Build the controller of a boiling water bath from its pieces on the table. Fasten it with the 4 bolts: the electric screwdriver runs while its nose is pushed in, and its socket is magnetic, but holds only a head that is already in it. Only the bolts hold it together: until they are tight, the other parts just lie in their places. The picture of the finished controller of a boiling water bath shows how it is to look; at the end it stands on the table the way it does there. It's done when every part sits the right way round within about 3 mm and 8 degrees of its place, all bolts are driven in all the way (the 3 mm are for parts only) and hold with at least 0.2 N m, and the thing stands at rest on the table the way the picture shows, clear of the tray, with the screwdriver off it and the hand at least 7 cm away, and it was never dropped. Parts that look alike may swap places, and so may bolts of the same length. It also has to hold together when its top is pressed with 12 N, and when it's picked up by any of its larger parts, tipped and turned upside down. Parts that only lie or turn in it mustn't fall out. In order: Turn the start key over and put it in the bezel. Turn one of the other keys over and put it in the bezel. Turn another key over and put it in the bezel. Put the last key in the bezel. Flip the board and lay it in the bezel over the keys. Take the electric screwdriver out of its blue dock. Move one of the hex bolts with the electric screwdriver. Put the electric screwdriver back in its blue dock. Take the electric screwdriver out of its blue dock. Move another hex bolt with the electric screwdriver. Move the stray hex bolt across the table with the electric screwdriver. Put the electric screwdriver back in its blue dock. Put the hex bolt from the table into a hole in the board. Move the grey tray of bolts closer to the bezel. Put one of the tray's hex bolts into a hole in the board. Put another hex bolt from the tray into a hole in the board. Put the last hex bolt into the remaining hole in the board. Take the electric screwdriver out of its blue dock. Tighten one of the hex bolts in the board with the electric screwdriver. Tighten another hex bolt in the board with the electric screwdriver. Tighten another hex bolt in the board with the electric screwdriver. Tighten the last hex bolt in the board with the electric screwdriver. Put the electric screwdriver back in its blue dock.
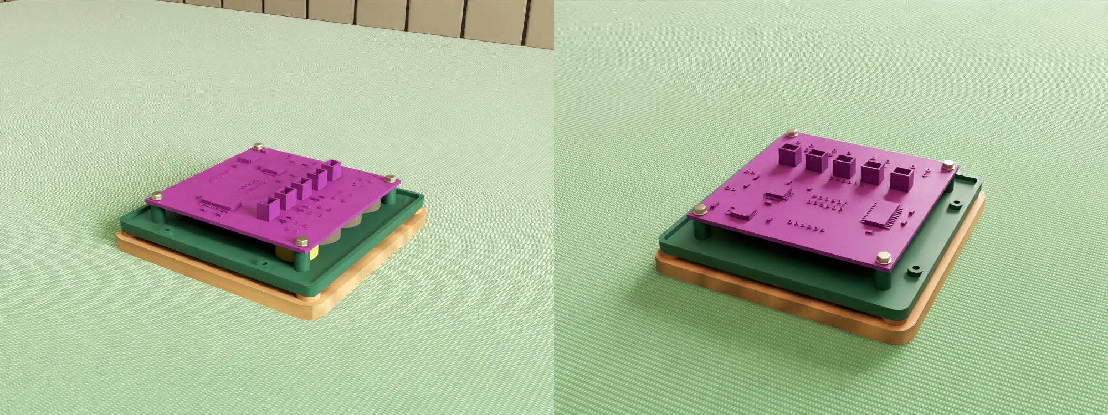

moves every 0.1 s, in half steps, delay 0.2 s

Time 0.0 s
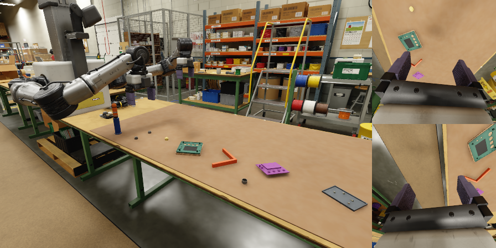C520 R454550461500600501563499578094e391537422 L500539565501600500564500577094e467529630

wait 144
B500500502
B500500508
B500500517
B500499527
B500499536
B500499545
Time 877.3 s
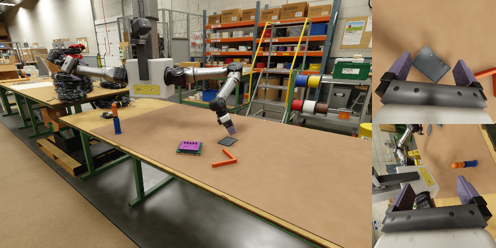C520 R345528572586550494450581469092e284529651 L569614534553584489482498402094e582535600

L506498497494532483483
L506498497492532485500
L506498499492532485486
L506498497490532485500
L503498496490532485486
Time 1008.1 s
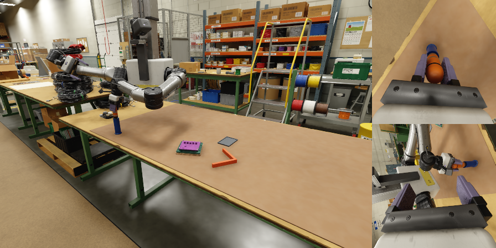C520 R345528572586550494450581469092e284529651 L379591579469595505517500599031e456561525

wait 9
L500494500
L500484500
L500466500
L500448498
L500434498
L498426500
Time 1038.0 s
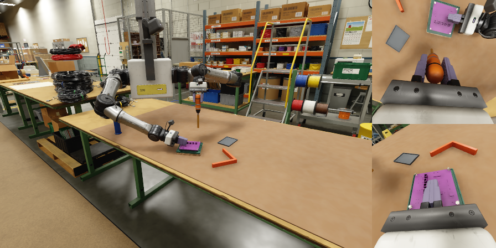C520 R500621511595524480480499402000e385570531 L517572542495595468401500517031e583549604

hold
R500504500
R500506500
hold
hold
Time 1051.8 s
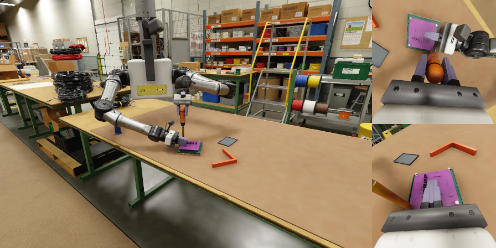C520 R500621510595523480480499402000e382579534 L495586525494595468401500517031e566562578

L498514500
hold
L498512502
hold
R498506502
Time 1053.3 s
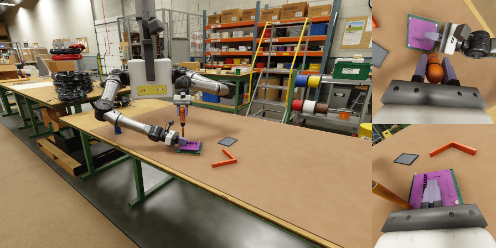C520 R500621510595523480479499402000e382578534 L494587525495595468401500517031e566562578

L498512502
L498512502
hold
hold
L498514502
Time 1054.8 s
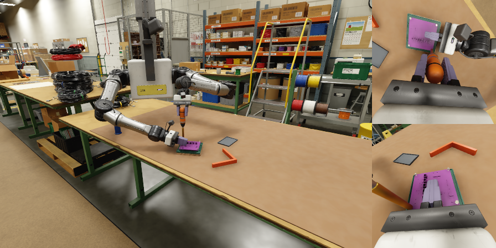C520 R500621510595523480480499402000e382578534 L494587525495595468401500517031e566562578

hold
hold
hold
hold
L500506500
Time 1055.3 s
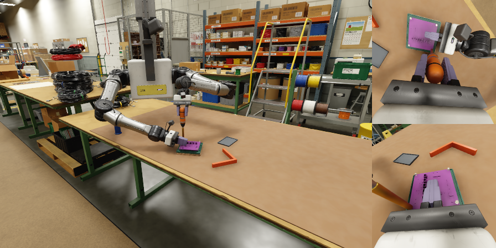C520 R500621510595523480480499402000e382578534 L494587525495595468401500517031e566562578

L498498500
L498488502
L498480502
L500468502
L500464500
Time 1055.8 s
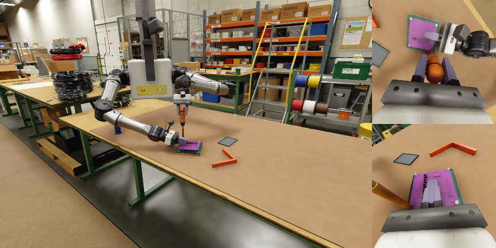C520 R500621510595523480479499402000e382578534 L494584525495595468401500517031e566561577

L500472500
L500482502
R498508502 L500490502
hold
hold
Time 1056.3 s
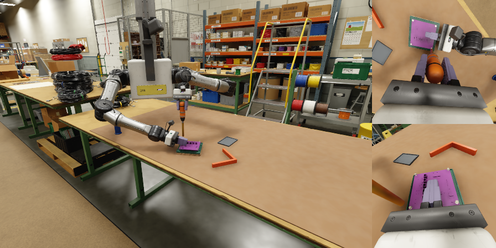C520 R500621510595523480479499402000e382578534 L495578525495595468401500517031e566558576

hold
hold
hold
hold
hold
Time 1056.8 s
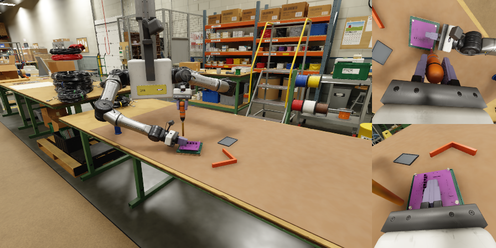C520 R500621510595523480479499402000e382579534 L494578525495595468401500517031e566558576

hold
hold
hold
hold
hold
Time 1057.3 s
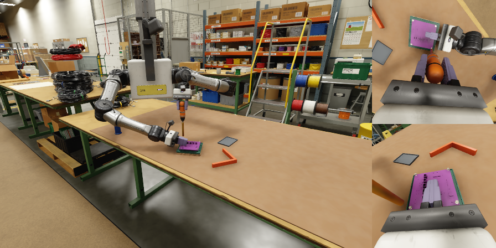C520 R500621510595523480479499402000e382579534 L494578525495595468401500517031e566558576

hold
hold
hold
hold
hold
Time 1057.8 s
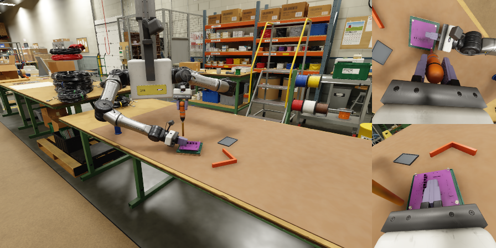C520 R500621510595523480479499402000e382579534 L494578525495595468401500517031e566558576

hold
hold
hold
hold
hold
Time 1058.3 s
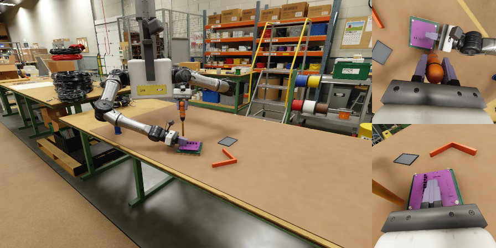C520 R500621510595523480479499402000e382579534 L494578525495595468401500517031e566558576

hold
hold
hold
hold
hold
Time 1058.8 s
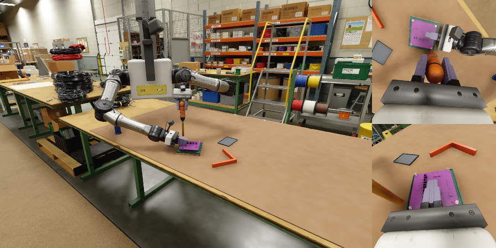C520 R500621510595523480479499402000e382579534 L494578525495595468401500517031e566558576

hold
hold
hold
hold
hold
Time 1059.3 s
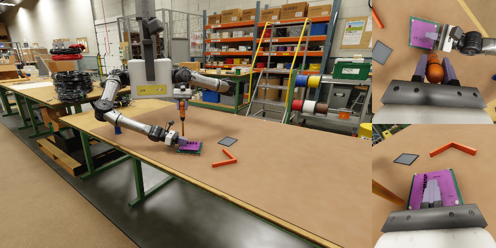C520 R500621510595523480479499402000e382579534 L494578525495595468401500517031e566558576

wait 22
L506498499
L530498496
L558498495
L584498494
L594498492
L580498494498498500500
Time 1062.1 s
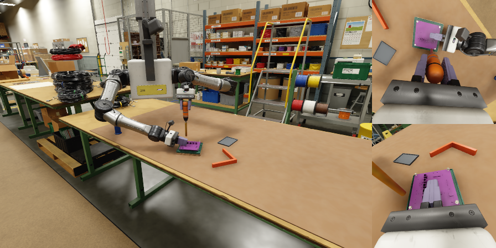C520 R500621510595523480479499402000e382579534 L503578524494595468401500517031e572557584

L556498495
L528498499
hold
hold
hold
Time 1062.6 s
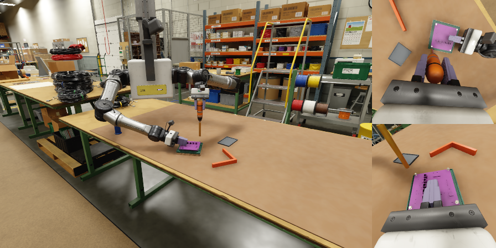C520 R500621510595523480479499402000e382579534 L519577522495594468401500516031e577556593

hold
hold
hold
hold
hold
hold
hold
hold
hold
L500500500
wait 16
L498512496
L495526491
L495530491
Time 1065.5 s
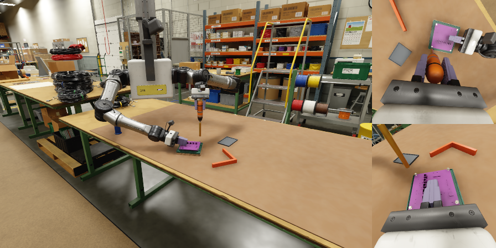C520 R500621510595523480479499402000e382579534 L519579522495594467401500516031e577557593

L497524494
L498514500
hold
hold
hold
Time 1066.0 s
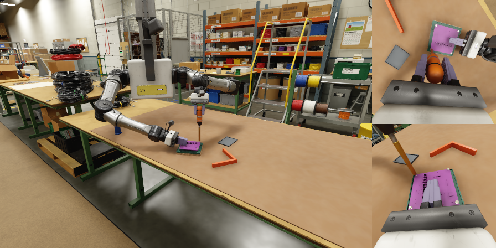C520 R500621510595523480479499402000e382579534 L518584520495594468401500516031e576559592

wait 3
L500502500
L500506500
L500512500
L500516502
L498516502
hold
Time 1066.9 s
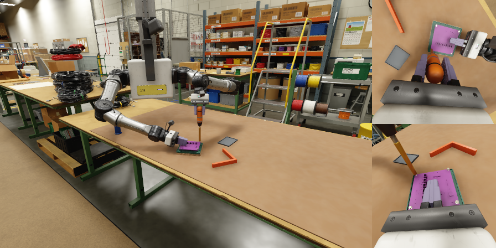C520 R500621510595523480479499402000e382578534 L518585520495594467401500516031e577559592

L498512502
L498512502
L498514502
L498514502
L498514502
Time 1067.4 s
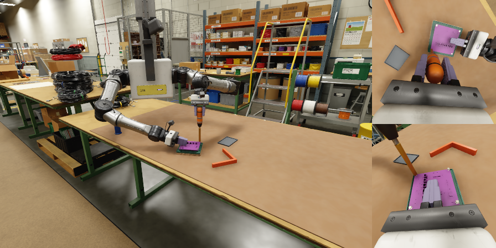C520 R500621510595523480480499402000e382579534 L518586520495594467401500516031e577560593

hold
L498516502
hold
hold
hold
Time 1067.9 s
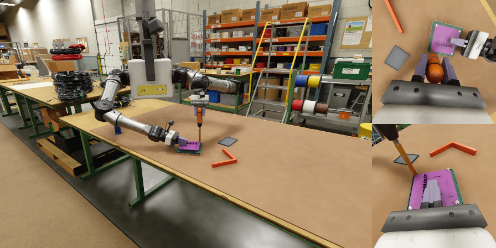C520 R500621510595523480480499402000e382579534 L518586520495594467401500516031e577560593

hold
hold
hold
hold
hold
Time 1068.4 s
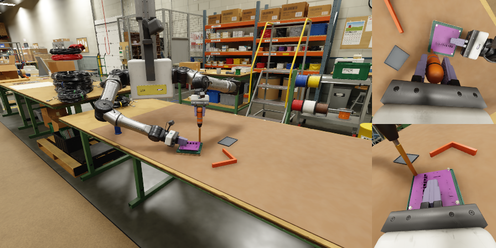C520 R500621510595523480480499402000e382579534 L518586520495594467401500516031e577560593

L498514502
hold
L498516502
hold
hold
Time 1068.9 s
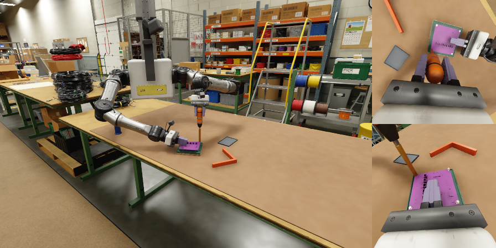C520 R500621510595523480480499402000e382579534 L518586520495594467401500516031e577560593

hold
hold
hold
hold
hold
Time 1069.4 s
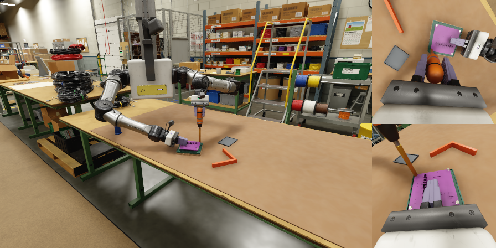C520 R500621510595523480480499402000e382579534 L518587520495594467401500516031e577560593

hold
L498516502
hold
hold
hold
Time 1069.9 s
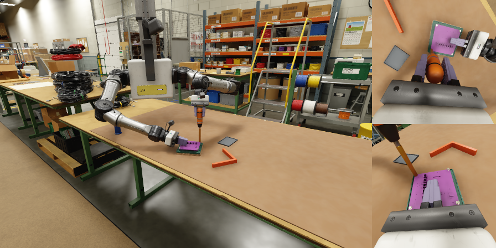C520 R500621510595523480480499402000e382579534 L519587520495594467401500515031e577560593

hold
hold
hold
hold
hold
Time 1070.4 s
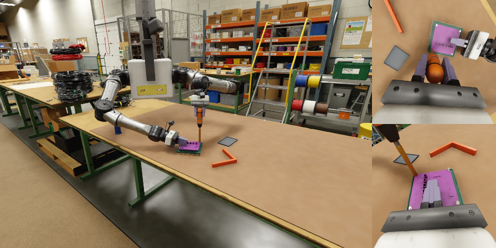C520 R501621510595523480480499402000e382579534 L518587520495594467401500516031e577560593

hold
hold
Le488542499
Re502500502
hold
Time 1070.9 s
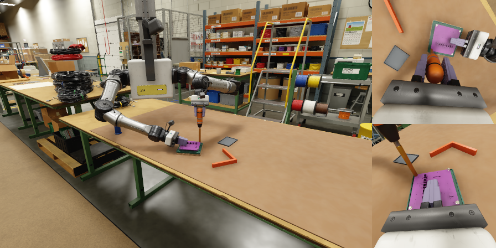C520 R501621510595523480480499402000e382579534 L518587520495594467401500516031e576563593

L498510502
L498502502
L498490502
L498480502
L498472502
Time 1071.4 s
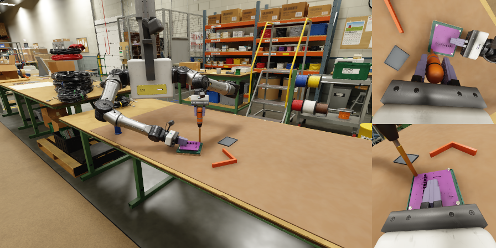C520 R500621510595523480480499402000e382579534 L518586520495594467401500516031e575565592

L500466500
L500472500
L498480502
L498490502
hold
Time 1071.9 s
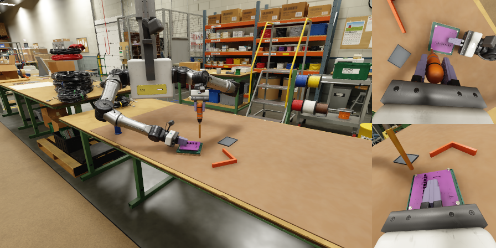C520 R500621510595523480479499402000e382579534 L518578520495594468401500516031e575562590

hold
hold
hold
hold
hold
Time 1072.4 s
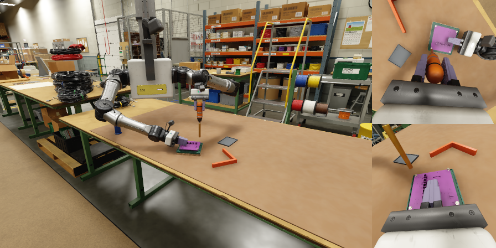C520 R500621510595523480479499402000e382579534 L518578520495594468401500516031e575562590

L497500492
L492498469500502500500
L487498443
L482496422
L482496418
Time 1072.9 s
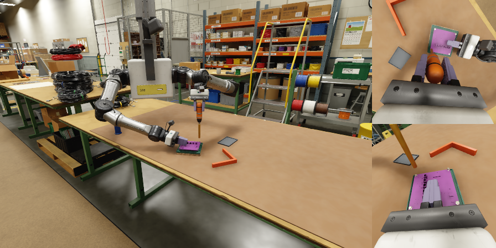C520 R500621510595523480479499402000e382579534 L516578511495595468401500517031e572562585

L485496431
L493498457
L498498480
hold
hold
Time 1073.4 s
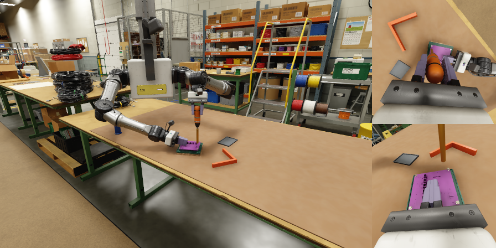C520 R500621510595523480479499402000e382579534 L514577498495594468401500517031e563561575

L498500502
hold
hold
hold
hold
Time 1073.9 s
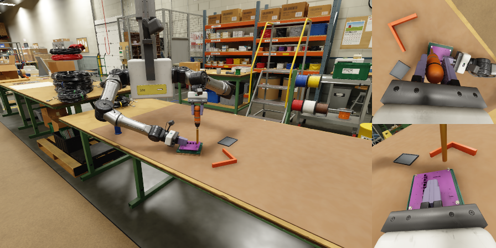C520 R500621510595523480479499402000e382579534 L514578498495594468401500517031e563561575

hold
hold
hold
hold
hold
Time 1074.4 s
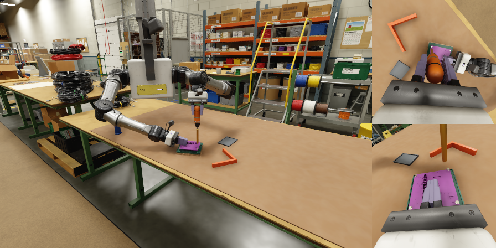C520 R500621510595523480479499402000e382579534 L514578498495594468401500517031e563561575

hold
hold
hold
hold
hold
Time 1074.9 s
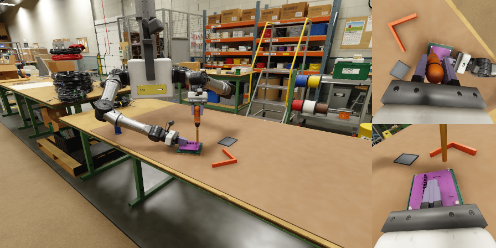C520 R500621510595523480479499402000e382579534 L514578498495594468401500517031e563561575

hold
hold
hold
hold
hold
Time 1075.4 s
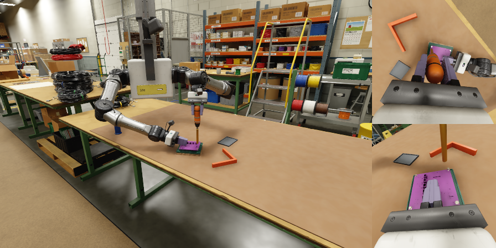C520 R500621510595523480479499402000e382579534 L514578498495594468401500517031e563561575

hold
hold
hold
hold
hold
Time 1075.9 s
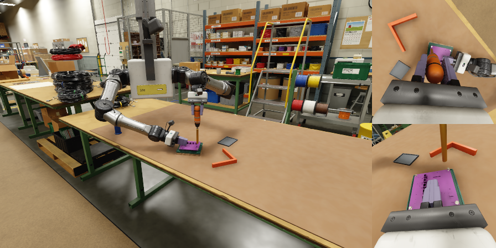C520 R500621510595523480479499402000e382579534 L514578498495594468401500517031e563561575

hold
hold
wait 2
L500506498
L499520490
L497530488
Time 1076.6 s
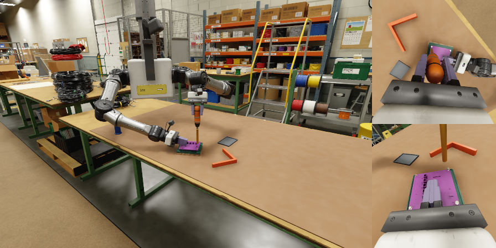C520 R500621510595523480479499402000e382579534 L514578498495594468401500517031e563562575

L497528492
L500518498
hold
hold
hold
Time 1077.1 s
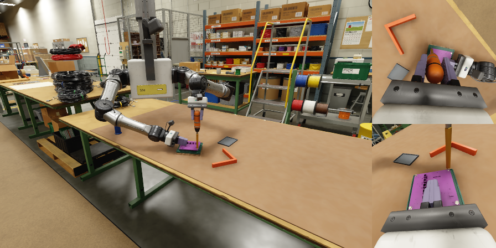C520 R500621510595523480479499402000e382579534 L514584496495594468401500517031e562564574

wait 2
L498500500
hold
L498506502
L500510502
L500514502
L500516502
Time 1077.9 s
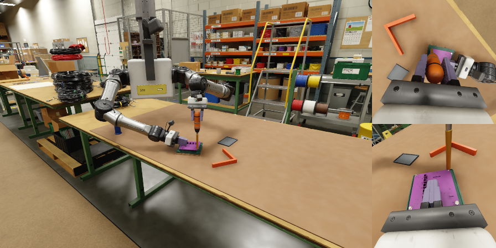C520 R500621510595523480479499402000e382579534 L514584496494594467401500517031e562565575

hold
L498512502
L498514502
hold
hold
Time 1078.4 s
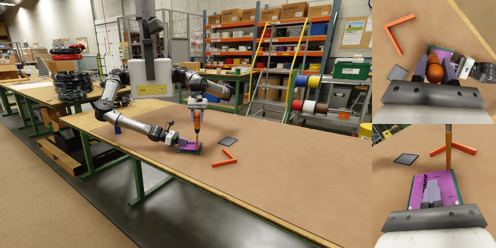C520 R500621510595523480480499402000e382579534 L514586496494594467401500517031e562565575

L500512502
L500514502
hold
hold
L498514500
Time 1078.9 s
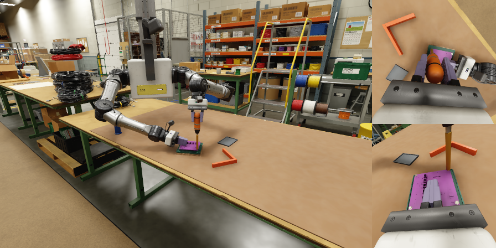C520 R500621510595523480480499402000e382579534 L514586496494594467401500517031e562565575

hold
L498516502
hold
hold
hold
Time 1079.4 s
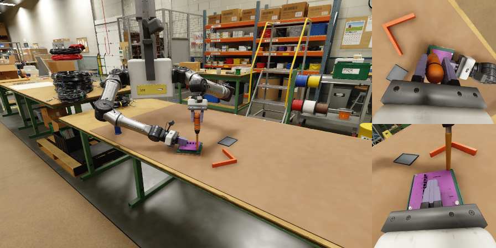C520 R500621510595523480480499402000e382578534 L514586496494594468401500517031e562565575

hold
hold
hold
hold
L500516502
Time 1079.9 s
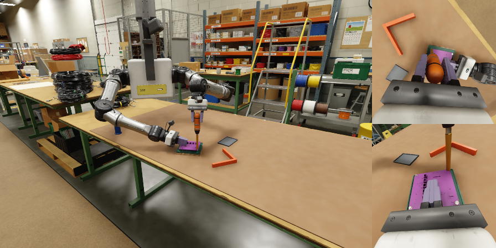C520 R500621510595523480480499402000e382579534 L514586496494594468401500517031e562566575

hold
hold
hold
hold
hold
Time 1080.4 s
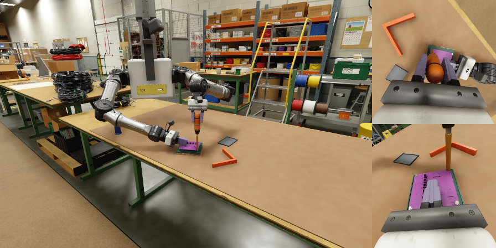C520 R500621510595523480480499402000e382579534 L514587496494594468401500517031e562566575

L498516502
hold
hold
hold
hold
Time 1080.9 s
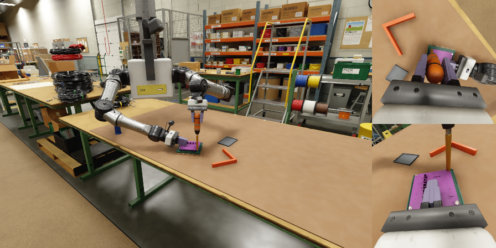C520 R500621510595523480480499402000e382578534 L514587496494594467401500516031e562566575

L498516502
hold
hold
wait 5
Le496516502
hold
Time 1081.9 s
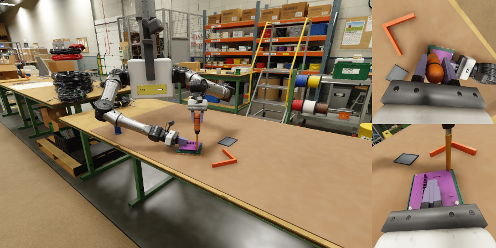C520 R500621510595523480480499402000e382578534 L514587496494594468401500517031e562566575

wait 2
L500512502
L498504502
L498492502
L498482502
L500474502
